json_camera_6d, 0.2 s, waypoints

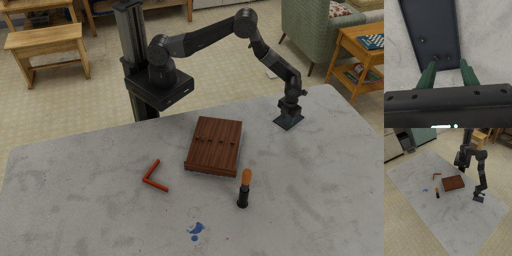R 490 -40 1602, 10 66 75, 59 57 -58, 44. Base. Camera 1172, -3 -70 -71
{"arm": {"position": [0.490, -0.040, 1.602], "rotation": [0.804, -0.495, 0.330, 0.587, 0.567, -0.578], "gripper": 0.044}, "base": [0.000, 0.000, 0.000]}

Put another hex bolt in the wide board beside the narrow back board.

{"arm": {"position": [0.489, -0.020, 1.617], "rotation": [0.780, -0.518, 0.352, 0.618, 0.545, -0.566], "gripper": 0.013}, "base": [0.000, -0.001, 0.000]}
